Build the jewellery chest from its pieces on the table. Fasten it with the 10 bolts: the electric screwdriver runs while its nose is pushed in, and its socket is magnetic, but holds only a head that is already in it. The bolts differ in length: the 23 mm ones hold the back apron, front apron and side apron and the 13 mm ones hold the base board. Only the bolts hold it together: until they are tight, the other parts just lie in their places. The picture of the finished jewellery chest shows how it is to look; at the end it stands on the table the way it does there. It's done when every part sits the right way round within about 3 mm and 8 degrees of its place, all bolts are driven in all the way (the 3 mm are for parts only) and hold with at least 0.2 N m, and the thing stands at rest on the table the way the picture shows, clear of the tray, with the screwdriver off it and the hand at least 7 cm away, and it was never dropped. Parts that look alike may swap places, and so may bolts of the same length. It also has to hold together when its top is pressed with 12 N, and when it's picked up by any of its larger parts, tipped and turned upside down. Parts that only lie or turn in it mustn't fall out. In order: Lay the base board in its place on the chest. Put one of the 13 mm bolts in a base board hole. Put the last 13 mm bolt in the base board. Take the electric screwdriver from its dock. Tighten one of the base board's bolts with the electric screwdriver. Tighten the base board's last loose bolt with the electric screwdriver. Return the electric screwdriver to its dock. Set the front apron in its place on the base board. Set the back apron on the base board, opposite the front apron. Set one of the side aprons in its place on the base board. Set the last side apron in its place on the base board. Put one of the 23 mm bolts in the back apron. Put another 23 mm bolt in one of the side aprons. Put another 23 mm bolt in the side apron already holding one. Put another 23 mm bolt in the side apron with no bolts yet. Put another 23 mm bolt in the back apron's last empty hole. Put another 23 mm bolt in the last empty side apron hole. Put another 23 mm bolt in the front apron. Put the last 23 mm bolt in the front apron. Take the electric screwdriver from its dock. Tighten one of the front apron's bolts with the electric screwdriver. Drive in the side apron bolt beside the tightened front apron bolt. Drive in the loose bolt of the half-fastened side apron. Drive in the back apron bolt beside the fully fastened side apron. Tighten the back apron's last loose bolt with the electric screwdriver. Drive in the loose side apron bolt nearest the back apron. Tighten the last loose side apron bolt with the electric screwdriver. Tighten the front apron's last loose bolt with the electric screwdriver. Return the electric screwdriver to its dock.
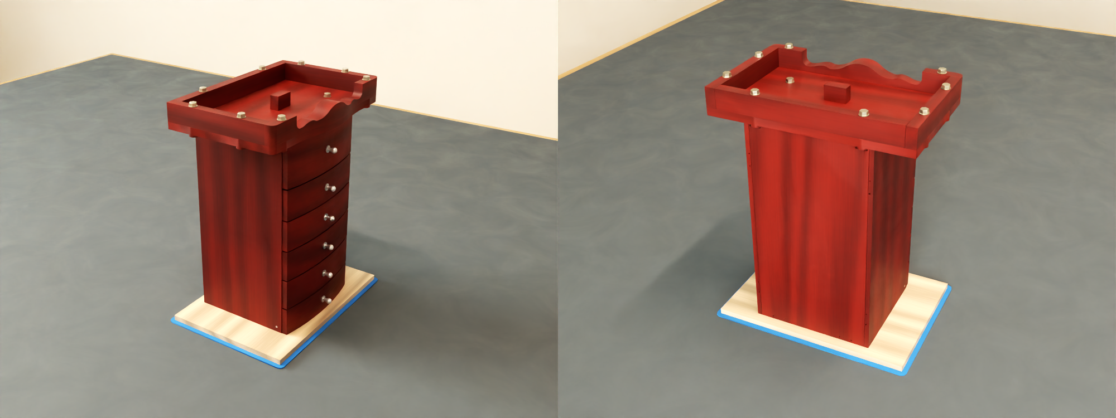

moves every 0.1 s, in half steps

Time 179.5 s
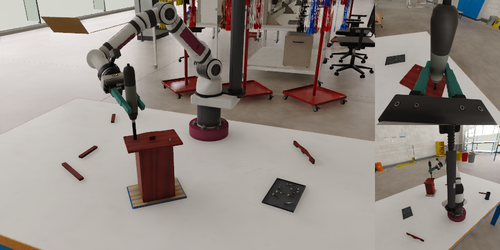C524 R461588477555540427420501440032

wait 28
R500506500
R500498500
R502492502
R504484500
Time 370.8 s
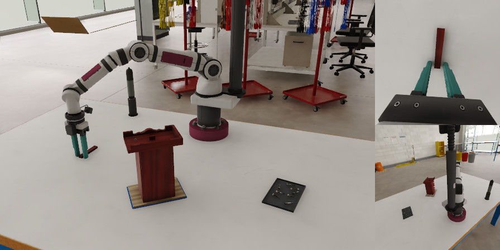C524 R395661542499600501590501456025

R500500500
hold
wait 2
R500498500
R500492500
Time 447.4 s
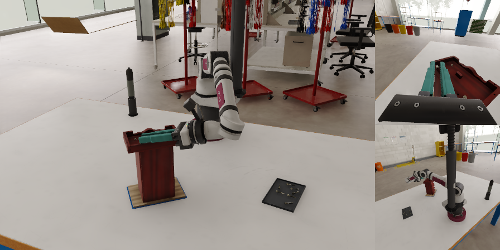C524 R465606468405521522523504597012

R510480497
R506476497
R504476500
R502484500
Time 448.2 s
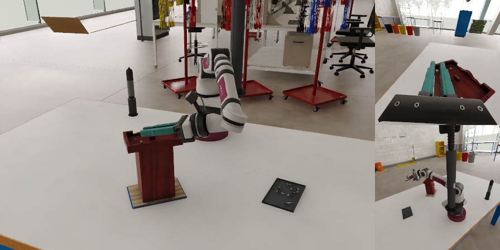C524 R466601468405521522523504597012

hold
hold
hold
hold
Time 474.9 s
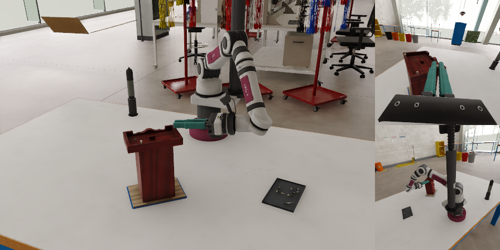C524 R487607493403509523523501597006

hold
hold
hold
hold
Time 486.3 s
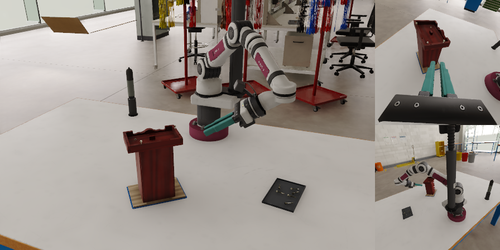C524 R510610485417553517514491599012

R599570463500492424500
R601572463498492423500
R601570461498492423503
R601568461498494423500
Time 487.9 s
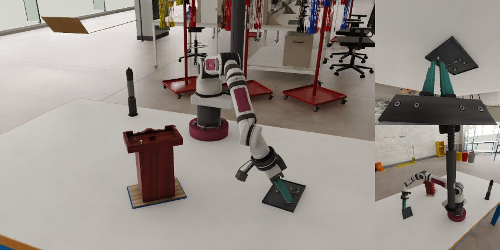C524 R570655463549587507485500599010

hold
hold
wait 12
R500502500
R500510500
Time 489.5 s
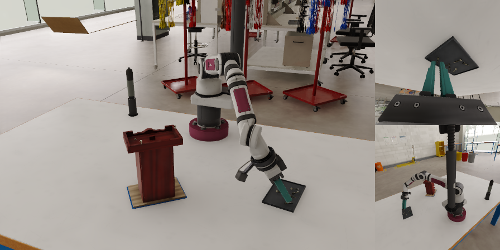C524 R570656463549587507485500599010

R500516502
R500520502
R500518502
R500514500
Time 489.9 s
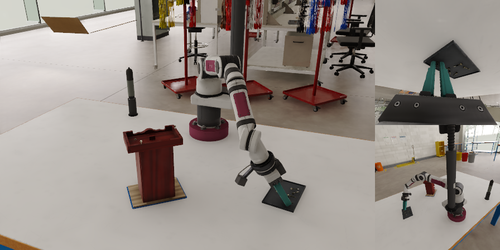C524 R570660463549587507485500599010

R500508500
hold
R500504500500500500490
hold
hold
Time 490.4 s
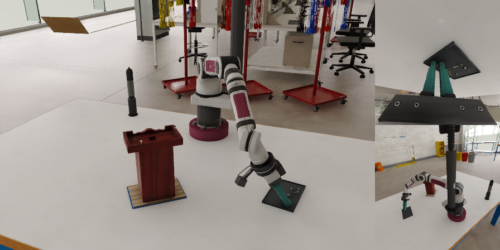C524 R570660463550586507485500599006

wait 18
R500502500
R500494502500500502500
R498482502500500504500
R485462504499500510500
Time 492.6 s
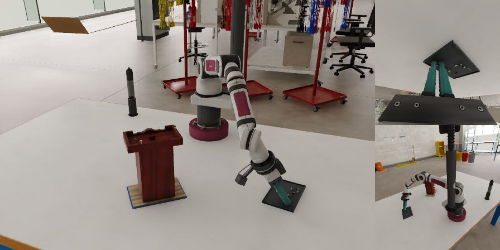C524 R570658463549587507485500599006

R471446509498498518500
R448436514497496530500
R429432520495494542500
R417430523494494550500
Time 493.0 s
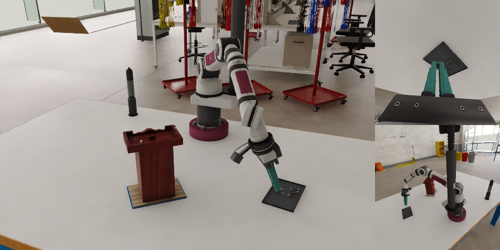C524 R560646466532595504483501599006

R415432525494494552500
R415434525494496552500
R423440524493496547500
R440454517494496538500
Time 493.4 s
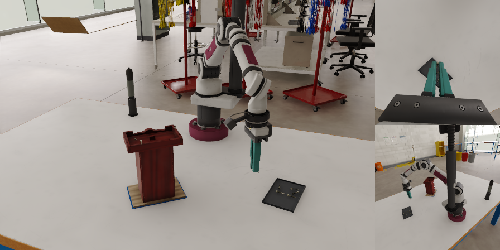C524 R543633471499600499480501598006

R461470510497498526500
R479486504
hold
hold
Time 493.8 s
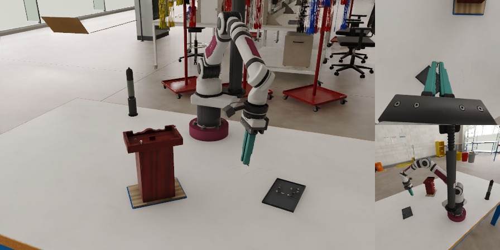C524 R538629472487599497479500598006

R500500500
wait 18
R494494501500500504500
R481486506497498510500
R461470510494498521500
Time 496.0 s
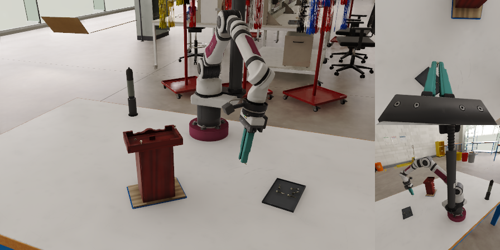C524 R536627473483598495478501598006

R434450515492498535500
R415436521491498547500
R407430522488496553500
R405430522488496553500
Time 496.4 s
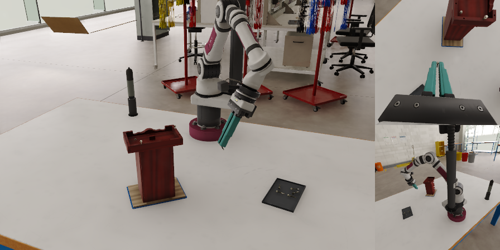C524 R519615476455588487475502597006

R403434521488496553500
R405440522488498549500
R411448520489498545500
R420460515492498539500
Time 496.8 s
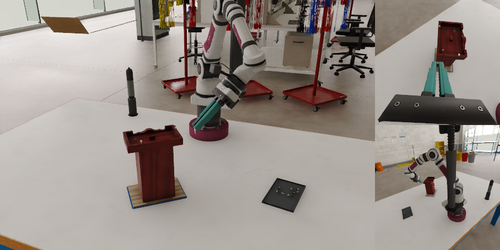C524 R500603480430568478472502596006

R432474511494498532500
R451490509496500522500
R471506505497500512500
R486516502499500506500
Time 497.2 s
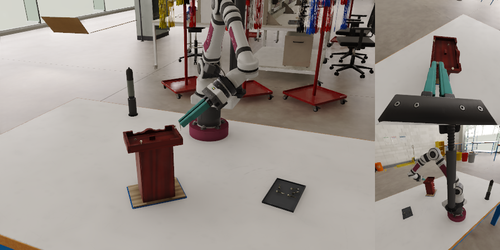C524 R492602482422558476471501596006

R494516501
R498512502
hold
hold
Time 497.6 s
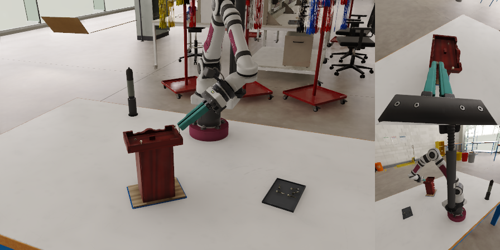C524 R491604482422558476471501596006

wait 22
R498500498
R498504498
R500508500
R500510500
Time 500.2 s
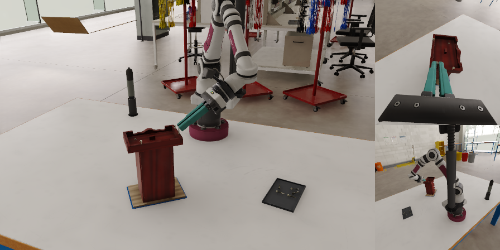C524 R491605482422558476471501596006

R500510500
hold
R500506500
R500506500500500498500
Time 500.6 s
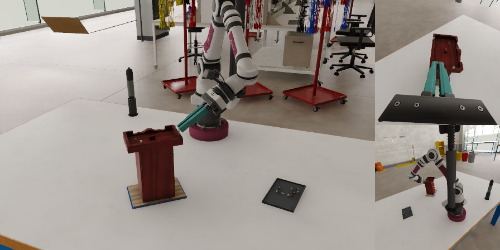C524 R491606481421557476471501596006

hold
hold
hold
hold
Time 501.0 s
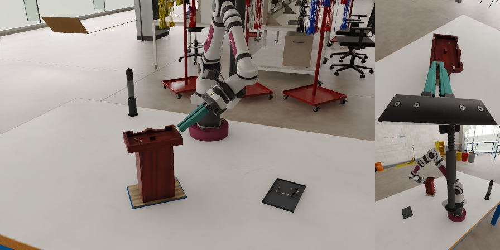C524 R491606481421557476472501596006

hold
hold
R500502500
R500498500
R500496500
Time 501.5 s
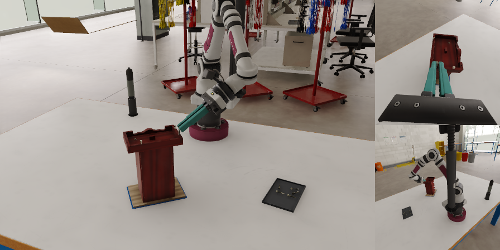C524 R491605481422558476471501596006

R500494500
hold
hold
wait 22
R500500502
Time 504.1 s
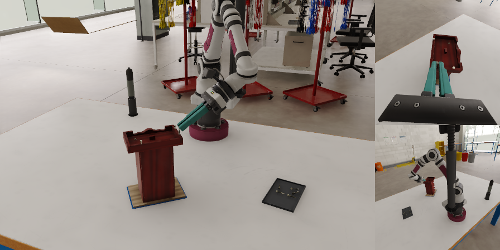C524 R491605481422558476471501596006

hold
R500502502
R500506500
R500508500
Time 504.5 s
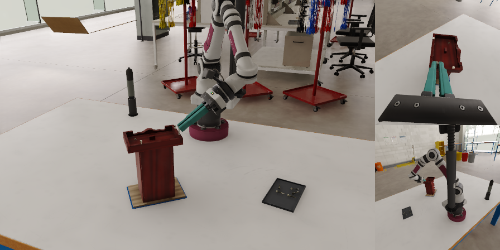C524 R491606482422558476471501596006

R500508500
hold
hold
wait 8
R500502500
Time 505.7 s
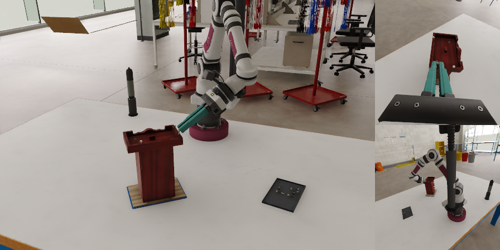C524 R491606482422558476471501596006

R500504500
R500504500
hold
hold
hold
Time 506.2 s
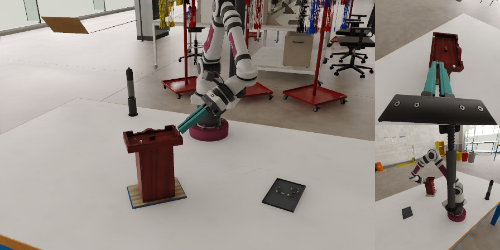C524 R491607482422558476471501596006

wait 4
R500502500
R500504500
R500506500
R500508500
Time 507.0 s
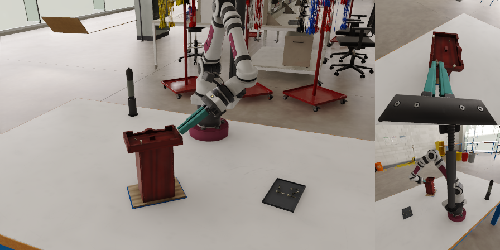C524 R491608482422558476471501596006

R500506500500500500514
R500504500500500500506
hold
hold
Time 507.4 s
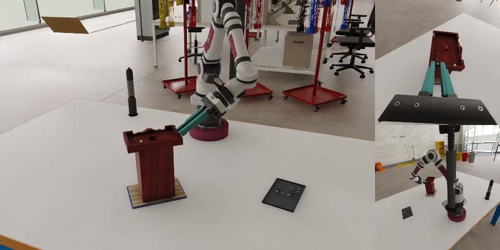C524 R491609482422558476471501596012

R502498500
R504492502
R506486503
R508480503
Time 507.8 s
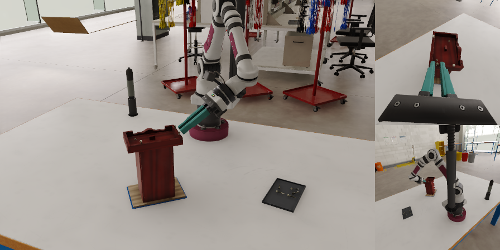C524 R492607482422558476471501596012

R508476501
R504474500
R502476500
hold
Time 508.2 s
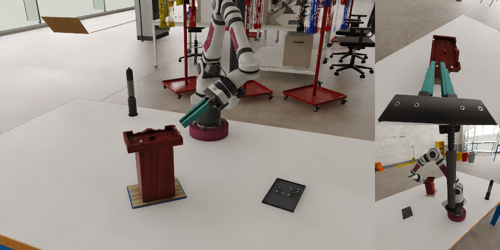C524 R493602482422558476471501596012

hold
hold
hold
hold
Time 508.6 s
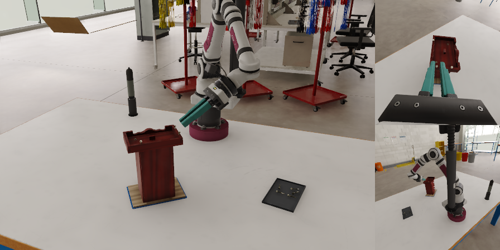C524 R493602482422558476471501596012

hold
hold
hold
hold
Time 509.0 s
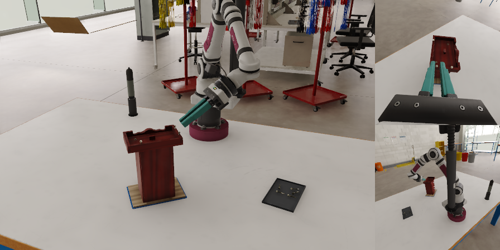C524 R493602482422558476471501596012

hold
hold
hold
hold
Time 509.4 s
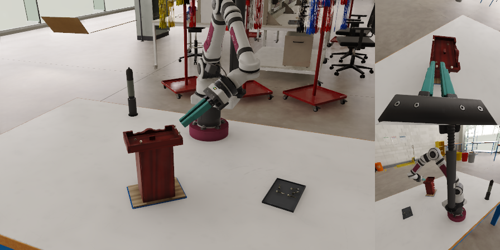C524 R493602482422558476471501596012

hold
hold
hold
hold
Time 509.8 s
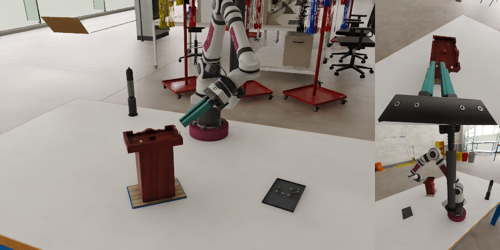C524 R493602482422558476471501596012

hold
hold
hold
hold
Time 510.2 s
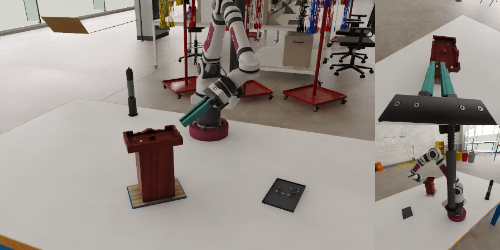C524 R493602482422558476471501596012

hold
hold
hold
hold
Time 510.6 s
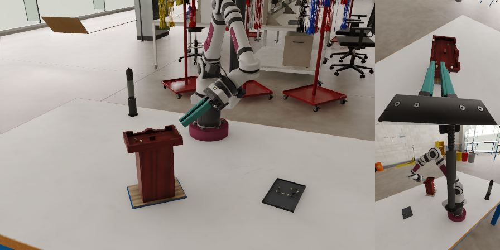C524 R493602482422558476471501596012

hold
hold
hold
hold
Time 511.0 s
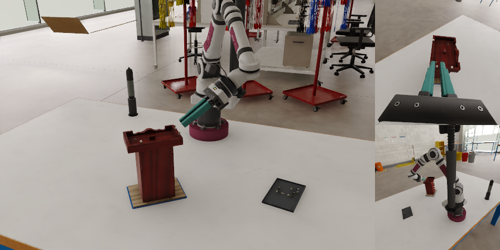C524 R493602482422558476471501596012

hold
hold
hold
hold
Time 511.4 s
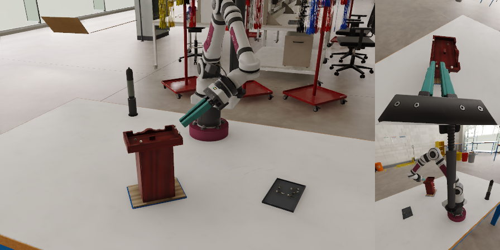C524 R493602482422558476471501596012

hold
hold
hold
hold
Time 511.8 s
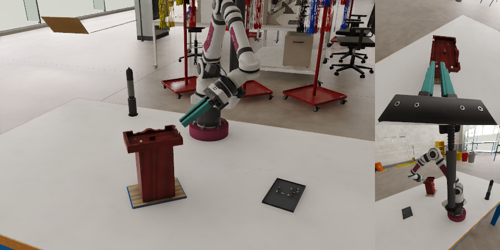C524 R493602482422558476471501596012

hold
hold
hold
hold
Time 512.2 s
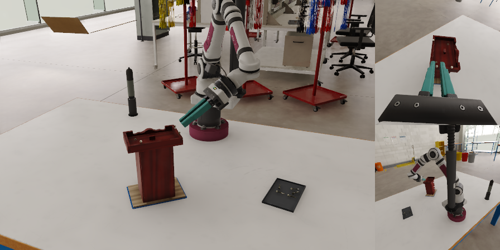C524 R493602482422558476471501596012

hold
hold
hold
hold
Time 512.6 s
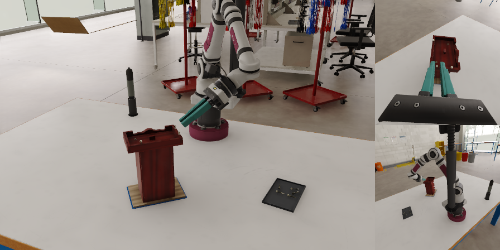C524 R493602482422558476471501596012

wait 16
R500498500
R504494498500500498500
R512492499499502492500
R535506496498506478500
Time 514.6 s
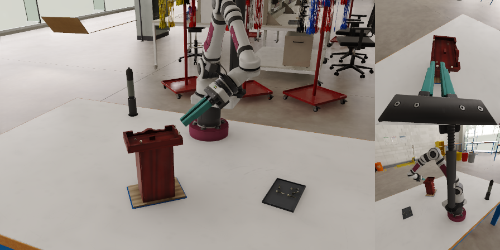C524 R494601482423560477472502596012

R559524495498510462500
R583548491498514449500
R596564491497516441500
R604574489497518437500
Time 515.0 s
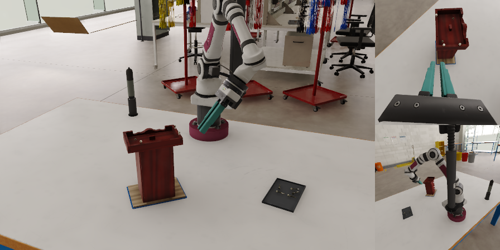C524 R509609481443580482483510598012

R606574490497520435503
R606570488497520437500
R606566488497520437500
R606564488497520437496
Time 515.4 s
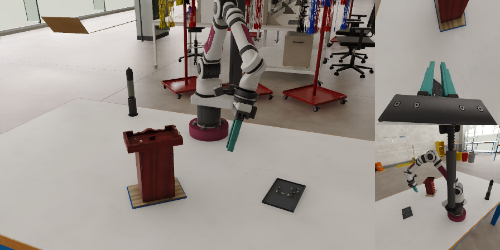C524 R530624479479597486502515599015

R606564486497520439500
R606562486498522441500
R604560485498522445500
R598554487498522449500
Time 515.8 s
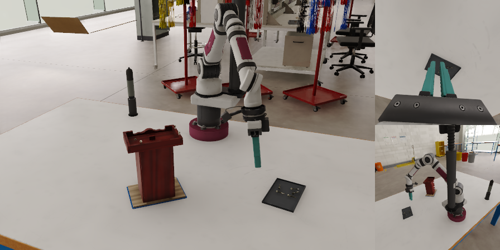C524 R552636476515598485523511597011

R594552486497524453500
R588550486496524459500
R578550489498522466503
R557550492499516474500
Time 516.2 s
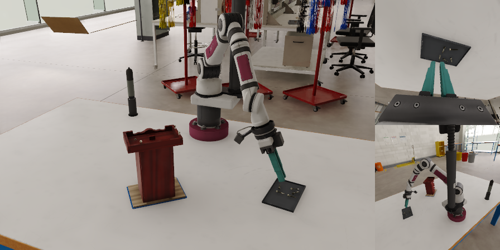C524 R570647473538590480540504592011

R537548494500512482500
R519540496
R506528499498502496496
R500514500
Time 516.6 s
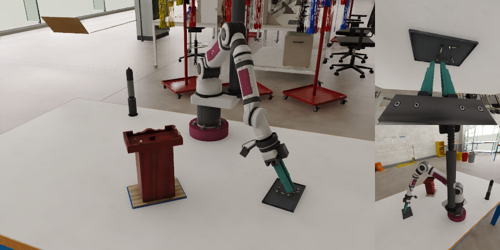C524 R575655472544587478545500590014

hold
hold
hold
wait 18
R500506502
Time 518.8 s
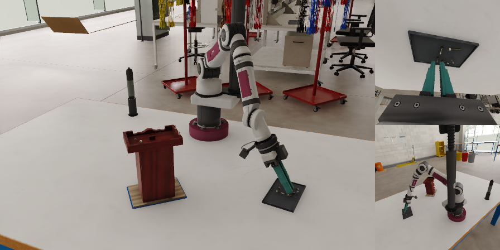C524 R575655473545587477545500589010

R498512502500502500500
R498518502
R496520500500502500500
R498518500
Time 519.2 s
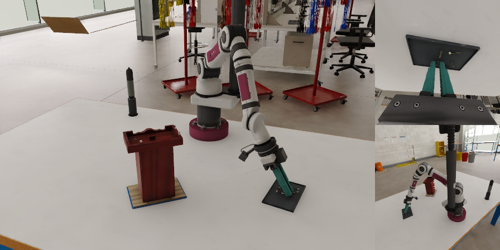C524 R575659473545587477546500589010

R500512500
hold
R500504500
R500504500500500500490
